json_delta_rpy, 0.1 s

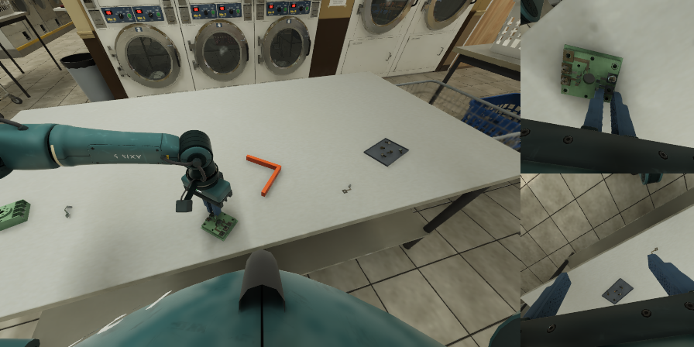R 369 -453 345, 0 0 -100, 0 100 0, 110. L 411 129 27, 0 0 -100, 48 88 0, 12. Base. Head 0 46. Camera 110 1 483, 69 0 -72, 1 -100 0

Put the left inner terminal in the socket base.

{"left": {"grip": 0.15}}
